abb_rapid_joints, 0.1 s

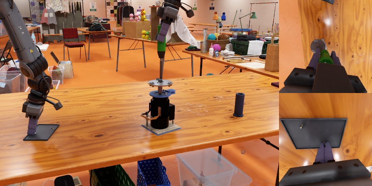R joints 27 44 -119 73 -19 -33 -126, 84 -405 779, -11 -23 -97, 90 -43 0, 5. L joints 71 42 -101 123 -62 -12 46, 285 88 1134, -17 -30 -94, -87 49 0, 37. Torso joints 720. Base. Camera 1160 -602 1236, -79 53 -29, 56 83 -1
T_ROB_R: MoveAbsJ [26.5,44.5,-119.0,73.4,-18.9,-32.6,-125.6], vmax, fine, tool0;
T_ROB_R: g_MoveTo 4.6;
T_ROB_L: MoveAbsJ [70.8,41.6,-101.2,123.1,-61.6,-11.5,45.9], vmax, fine, tool0;
T_ROB_L: g_MoveTo 36.7;
Set_torso [719.8];
Set_base [0.0,0.0,0.0];

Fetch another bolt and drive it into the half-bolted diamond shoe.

T_ROB_R: MoveAbsJ [26.6,45.2,-119.6,74.2,-16.1,-31.7,-126.8], vmax, fine, tool0;
T_ROB_R: g_MoveTo 14.6;
T_ROB_L: MoveAbsJ [70.6,41.7,-101.3,123.1,-61.2,-11.9,45.4], vmax, fine, tool0;
T_ROB_L: g_MoveTo 0.0;
Set_base [0.1,-0.2,0.0];
